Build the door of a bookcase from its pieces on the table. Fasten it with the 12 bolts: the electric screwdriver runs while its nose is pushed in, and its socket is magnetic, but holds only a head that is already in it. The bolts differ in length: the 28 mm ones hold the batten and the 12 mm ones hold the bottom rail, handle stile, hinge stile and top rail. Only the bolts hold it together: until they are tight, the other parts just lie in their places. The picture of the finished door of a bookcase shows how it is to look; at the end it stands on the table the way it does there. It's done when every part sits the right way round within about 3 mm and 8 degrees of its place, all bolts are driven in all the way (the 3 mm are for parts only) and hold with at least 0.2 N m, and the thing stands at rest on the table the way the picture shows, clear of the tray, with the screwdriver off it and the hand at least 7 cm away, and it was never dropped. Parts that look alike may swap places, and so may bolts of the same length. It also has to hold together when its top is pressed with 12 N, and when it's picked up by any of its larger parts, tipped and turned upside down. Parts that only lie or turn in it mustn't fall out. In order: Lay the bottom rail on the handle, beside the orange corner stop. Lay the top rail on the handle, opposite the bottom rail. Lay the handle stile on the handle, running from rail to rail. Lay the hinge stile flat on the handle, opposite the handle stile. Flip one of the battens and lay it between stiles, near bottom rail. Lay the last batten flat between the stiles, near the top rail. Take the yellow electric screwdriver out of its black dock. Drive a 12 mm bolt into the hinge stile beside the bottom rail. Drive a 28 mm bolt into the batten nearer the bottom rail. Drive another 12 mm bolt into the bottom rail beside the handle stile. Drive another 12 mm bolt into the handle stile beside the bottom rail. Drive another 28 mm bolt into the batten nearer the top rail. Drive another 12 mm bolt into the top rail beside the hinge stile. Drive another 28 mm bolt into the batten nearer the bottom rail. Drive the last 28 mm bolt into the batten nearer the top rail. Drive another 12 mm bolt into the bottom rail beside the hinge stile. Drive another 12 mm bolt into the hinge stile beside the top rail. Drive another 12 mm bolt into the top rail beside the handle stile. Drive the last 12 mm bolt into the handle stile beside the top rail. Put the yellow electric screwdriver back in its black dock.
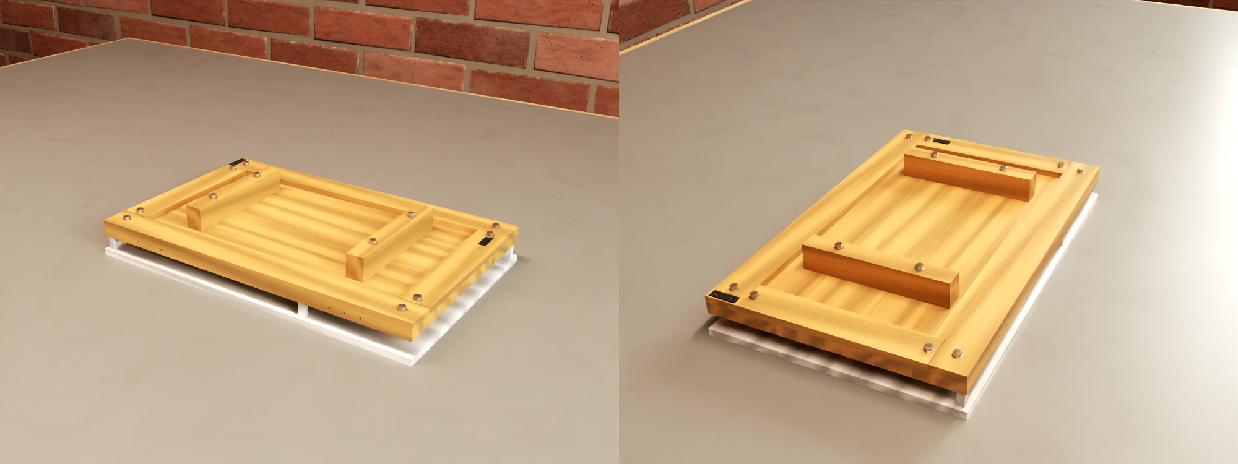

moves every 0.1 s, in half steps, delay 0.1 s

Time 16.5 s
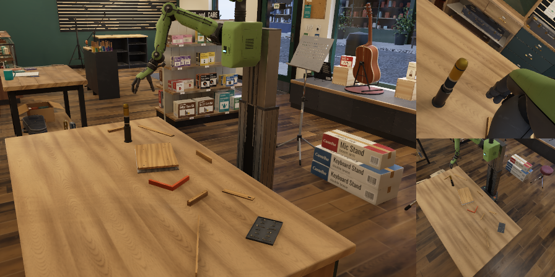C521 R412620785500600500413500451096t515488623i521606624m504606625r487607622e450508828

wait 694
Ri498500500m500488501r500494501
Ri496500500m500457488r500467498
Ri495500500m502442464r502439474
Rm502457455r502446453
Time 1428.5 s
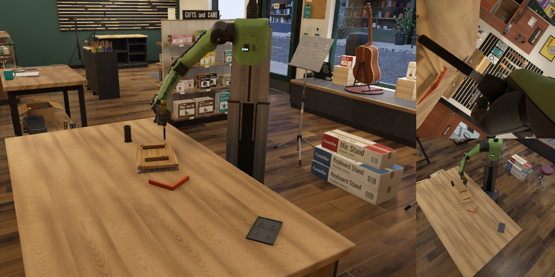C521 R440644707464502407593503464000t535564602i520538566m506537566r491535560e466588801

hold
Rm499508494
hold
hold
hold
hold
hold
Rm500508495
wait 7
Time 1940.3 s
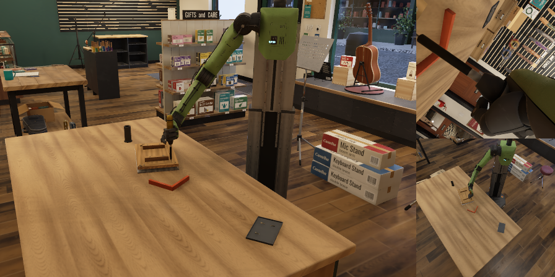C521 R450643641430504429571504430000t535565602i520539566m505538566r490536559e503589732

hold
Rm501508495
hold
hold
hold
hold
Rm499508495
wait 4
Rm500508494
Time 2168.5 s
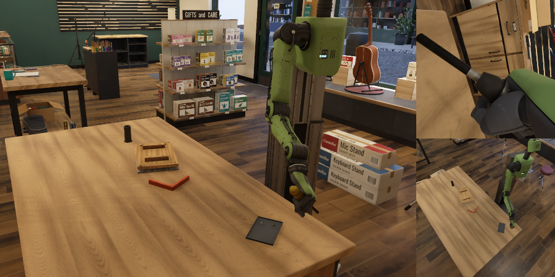C521 R575662509447576463563506423000t535565602i520539566m506538566r490536560e579605614

R492488529486480519500
R491488536485478521500
R493488540484478524500
R491488542485476526500
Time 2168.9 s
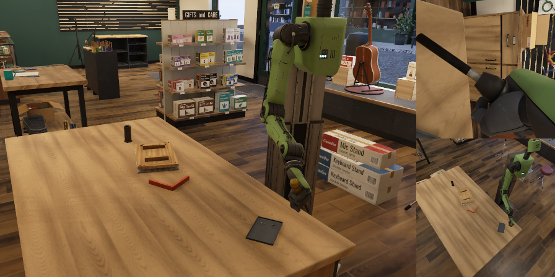C521 R573660515443563447573509432000t535565602i520539566m506538566r490536560e575608624

R490486543487478527500
R489486546487478527500
R487488547487478527500
R487490547490480528500
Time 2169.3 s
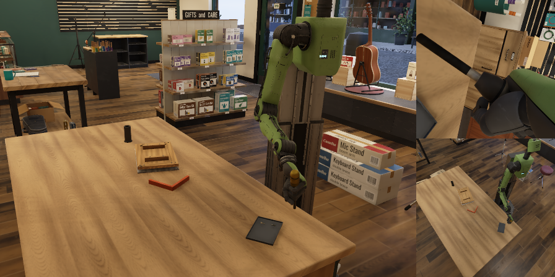C521 R571657523443546432581518444000t535565602i520539566m506538566r490536560e570610636

R487488547492480529500
R489488546492480529500r499507493
R486488545492480529500
R485488543493480531500m499508494
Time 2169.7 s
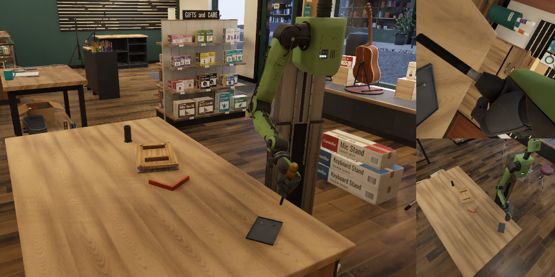C521 R568654532446529421583532454000t535565602i520539566m506538566r490536559e565610648

R483488544493480531500
R483488544493480531500
R484488545495480530500
R483488544495480530500r499508494
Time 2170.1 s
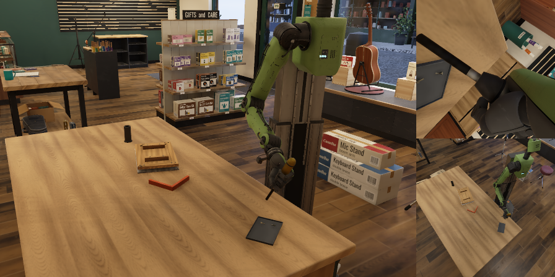C521 R564651541453513413580548464000t535565602i520539566m505538566r490536559e558608657

R481488544497480529500m500508494
R483488542498480531500
R484488539498480531500
R484488539498480531500
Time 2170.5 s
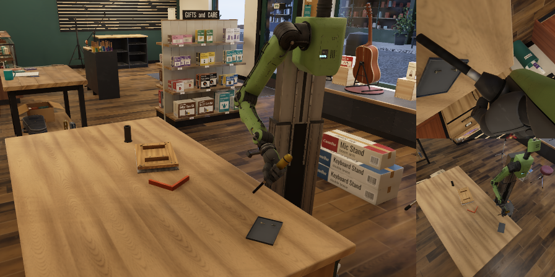C521 R561648549465501406572565474000t535565602i520539566m505538565r490536559e550603665

R484486539499478529500
R484486539499478529500
R483486537501478528500r500508495
R485484537501476530500
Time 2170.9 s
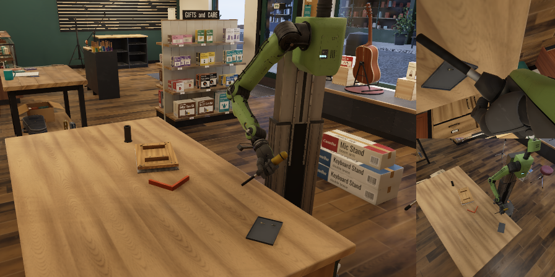C521 R558645557481494402560578483000t535565602i520539566m505538565r490536559e542596670

R488484535501476528500m500508494
R490486534502478525500
R493488531503478523500
R497490525501482519500
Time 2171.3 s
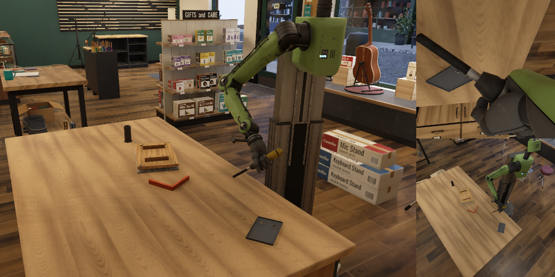C521 R556642564499492400545589493000t535565602i520539566m505538566r491536560e532587673

R499492518501486513500
R499494509500492506500
R500496504502498504500m500508495
Ri501508492
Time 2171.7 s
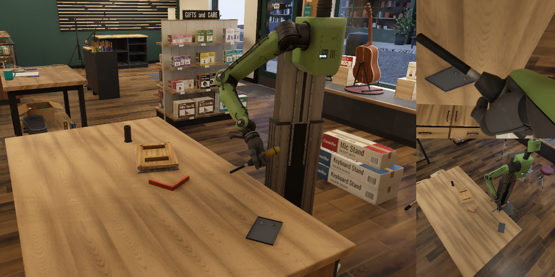C521 R556641567509492401538592496000t535565602i520539566m505538566r491536560e528582674

hold
hold
B500500502
R504496500 B500500511
R514488497498498501500 B500500527
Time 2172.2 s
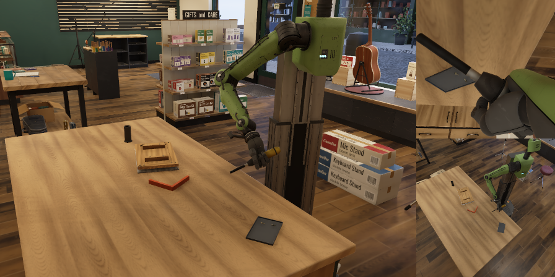C521 R557641567508493401538593497000t535565602i520539566m505538566r491536560e527582674

R526478494496496502500 B500500545
R533472495494494502500 B500500559
R532474498494494502500r499507494 B500500567
R524480501496496500500m500508494 B500500569
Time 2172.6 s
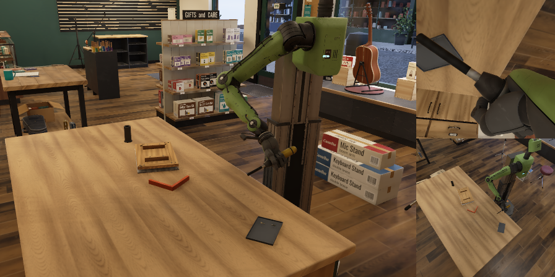C521 R577637558525489404537593499000t535565602i520539566m505538566r491536560e529583663

R512488504 B500500564
R501498502 B500500554
R487508501503500501500i500508491 B500500539
R478516498507502501500 B500500521
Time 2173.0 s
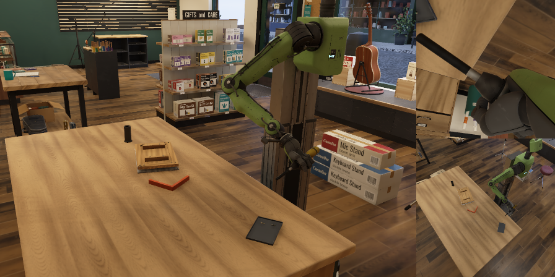C521 R601636551542487410537593504000t535565602i520539566m505538566r490536560e534584646

R468522496509504501500 B502500506
R466522497509506501500 B507500499
R475516497507504501500i501508491 B514500499
R488508496 B522500499
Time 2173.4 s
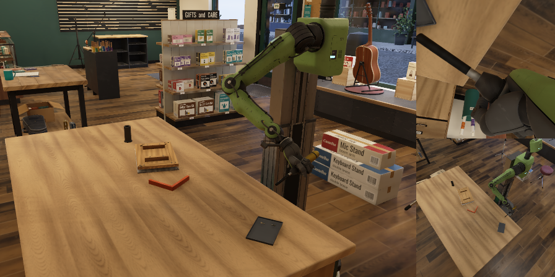C521 R598640548542492409537592509000t535565602i520539566m505538566r490536560e534582639

R497504497503502501500 B529500500
B536500500
B543500500
B549500500
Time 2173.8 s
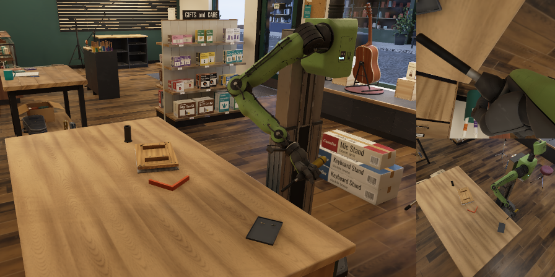C521 R604641536541493409537593510000t535565602i520539566m505538566r490536560e539582629

B554500500
B559500501
B563500501
B567500500
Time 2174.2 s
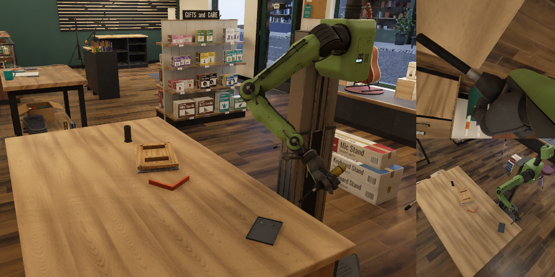C521 R615641516541493409537593510000t535565602i520539566m505538566r490536560e550582610

B570500500
B573500500
B574500500
Rr499507493 B576500500
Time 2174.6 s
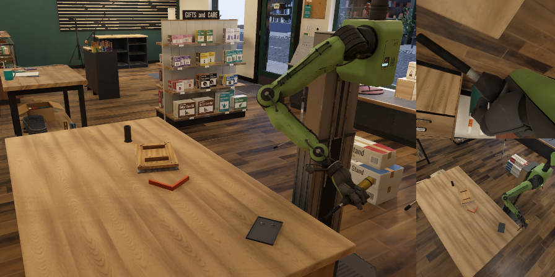C521 R630641491541493409537593510000t535565602i520539566m505538566r490536560e564582585

B576500501
B576500501
Rm500508494 B574500500
B572500500
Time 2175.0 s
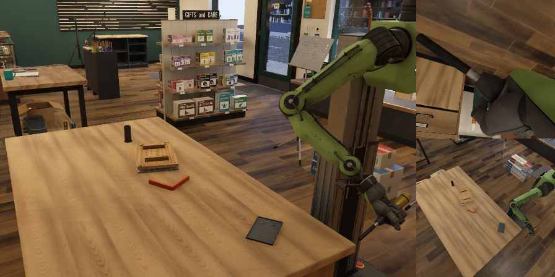C521 R646641463541493409537593510000t535565602i520539566m505538566r490536559e580582557

B569500500
Rr500508494 B566500500
B562500500
B558500501
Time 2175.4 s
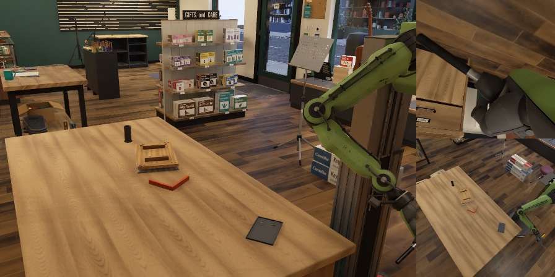C521 R660641438541493409537593510000t535565602i520539566m506538565r490536559e595582532

B553500501
B547500500
B540500500
Rr499508495 B533500500
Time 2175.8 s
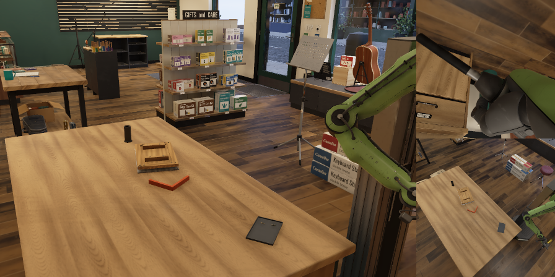C521 R671641419541494409537593510000t535565602i520539566m506538565r491536559e606582512

B527500500
B520500500
B512500500
B505500500
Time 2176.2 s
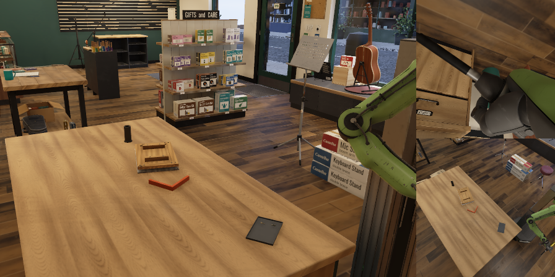C521 R676641410541493409537593510000t535565602i520539566m506538566r490536560e612582502

R495496504 B501500495
R491500504502502499500 B500500487
R486508502504502500500 B500500476
R480514499505504502500i501508492m500508495 B500500467
